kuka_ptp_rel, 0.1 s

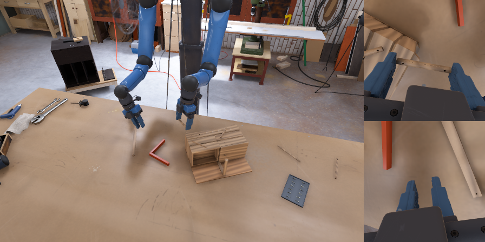R joints 0 19 75 24 -88 -2, 576 -125 93, 10 40 -91, 7 -92 -39, 24. L joints -6 25 89 6 -106 -34, 594 139 196, 12 -11 -99, -67 -75 0, 82. Torso joints 735. Base. Camera 1397 368 948, -72 -21 -67, -27 96 -1

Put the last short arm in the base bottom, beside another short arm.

R: PTP_REL {A1 -1.92, A2 0.17, A3 -1.19, A4 -4.18, A5 1.24, A6 1.60}
L: PTP_REL {A1 1.54, A2 0.13, A3 -1.02, A4 -1.24, A5 0.18, A6 2.11}
L: GRIP(75.9)
